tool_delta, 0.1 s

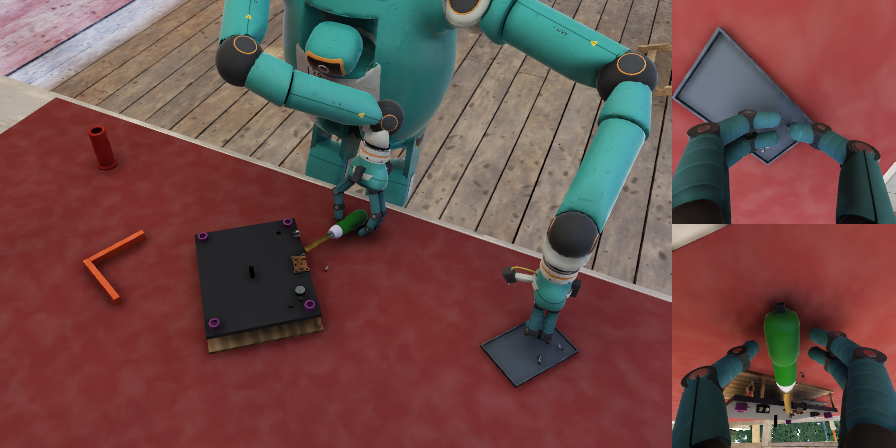R 42 892 907, -26 91 -31, 77 0 -64, 55, tips 0 -37 146, 12 36 147, -12 36 147. L 370 892 642, 0 100 1, 30 -1 95, 8, tips 0 13 129, 12 -12 131, -12 -12 131. Base. Camera 918, 0 70 71, 100 -1 0

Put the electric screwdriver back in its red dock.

R500500501500500500501t500500500i500500500m500500500 L500500500500500500501t500500500i500500500m500500500 B500500500
